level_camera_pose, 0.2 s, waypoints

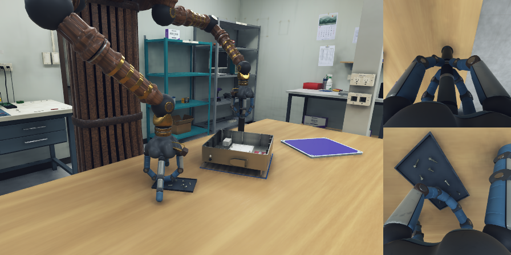R -96 431 876, 0 100 0, -100 0 -1, 0, tips 0 -8 162, 137 0 166, 0 8 162, -141 0 162. L 318 318 1589, 2 100 0, -100 2 -1, 23, tips 0 21 178, 22 0 178, 0 -22 178, -21 0 178. Base. Camera 1198, 0 25 97, 100 -1 0
R476608469500600500400500499000t500500500i500500500m500500500r500500500 L580580647502600500400502499023t500500500i500500500m500500500r500500500 B500500500

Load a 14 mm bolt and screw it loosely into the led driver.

R476606469t500501499i501500498m500498498r503500502 L580580648502600500400502499008t501474483i464504474m501533477r530503480
